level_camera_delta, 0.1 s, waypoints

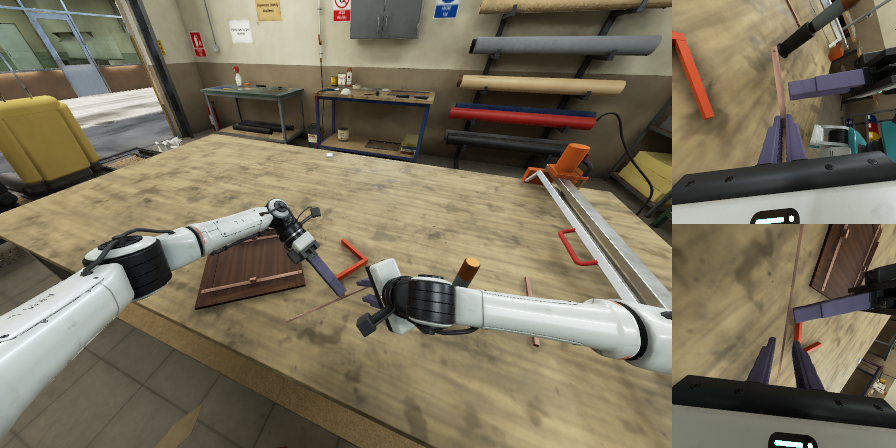R 73 481 337, -23 76 60, -34 -64 68, 30. L 9 492 345, 64 58 -49, 23 -76 -61, 7. Base. Camera 1339, 0 62 78, 100 0 0

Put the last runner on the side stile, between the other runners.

R507478485500500500500 L498500501500500500493 B500500500
